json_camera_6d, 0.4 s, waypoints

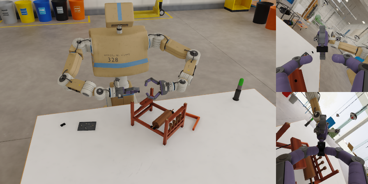R 8 -12 1325, 98 -9 19, 17 -22 -96, 10, tips 0 -15 130, 0 12 131. L 42 -14 1333, -98 11 -19, -14 -98 17, 39, tips 0 28 130, 0 -27 130. Base. Camera 1006, 1 -83 -56
{"right": {"position": [0.008, -0.012, 1.325], "rotation": [-0.125, -0.973, 0.196, 0.171, -0.216, -0.961], "gripper": 0.010, "thumb": [0.000, -0.015, 0.130], "index": [0.000, 0.012, 0.131]}, "left": {"position": [0.042, -0.014, 1.333], "rotation": [0.165, -0.191, -0.968, -0.145, -0.975, 0.168], "gripper": 0.039, "thumb": [0.000, 0.028, 0.130], "index": [0.000, -0.027, 0.130]}, "base": [0.000, 0.000, 0.000]}

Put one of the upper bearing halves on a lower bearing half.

{"right": {"position": [0.024, -0.015, 1.327], "rotation": [-0.135, -0.975, 0.178, 0.149, -0.197, -0.969], "gripper": 0.000, "thumb": [0.000, -0.005, 0.124], "index": [0.000, -0.004, 0.121]}, "left": {"position": [0.042, -0.014, 1.333], "rotation": [0.165, -0.191, -0.968, -0.145, -0.975, 0.167], "gripper": 0.038, "thumb": [0.000, 0.028, 0.130], "index": [0.000, -0.027, 0.131]}, "base": [0.000, 0.000, 0.000]}
